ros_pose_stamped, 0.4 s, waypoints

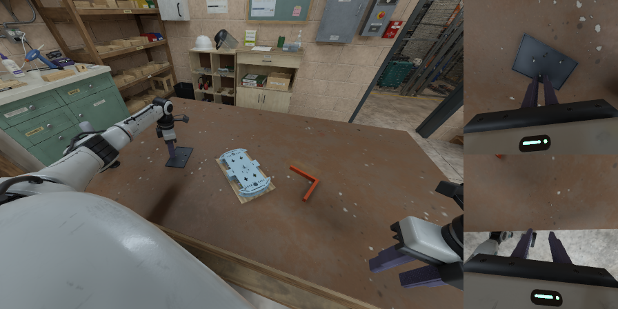R 386 -205 143, 0 0 -100, 9 -100 0, 44. L 458 613 24, -7 9 -99, -50 -87 -5, 14. Base. Head 33 43. Camera 140 45 558, 61 40 -68, 54 -84 0
right_pose: {position: {x: 0.3860, y: -0.2045, z: 0.1432}, orientation: {x: 0.999, y: 0.045, z: 0.000, w: 0.001}}
right_gripper: {position: 0.0441}
left_pose: {position: {x: 0.4578, y: 0.6129, z: 0.0243}, orientation: {x: -0.965, y: 0.257, z: 0.044, w: 0.037}}
left_gripper: {position: 0.0140}
base: {forward: 0.0000, left: 0.0000, turn_left: 0.000}
head: {pan: 0.576, tilt: 0.750}

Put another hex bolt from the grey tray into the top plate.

left_pose: {position: {x: 0.4585, y: 0.6122, z: 0.0139}, orientation: {x: -0.965, y: 0.257, z: 0.044, w: 0.038}}
